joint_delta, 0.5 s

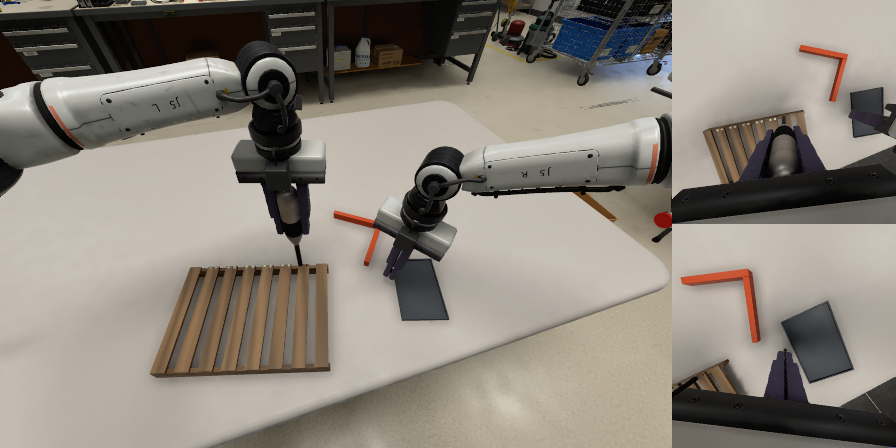R joints 99 28 -121 96 -80 57 93, 463 -109 48, -1 12 -99, -52 -85 -10, 2. L joints 92 25 -89 89 -87 92 65, 483 89 165, -1 -1 -100, 1 -100 0, 36. Torso joints 337. Base. Head 1 48. Camera 148 2 544, 67 2 -74, 2 -100 0

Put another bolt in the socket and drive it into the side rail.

R466541551577474451173498 L497499498498500498498490 B500500500
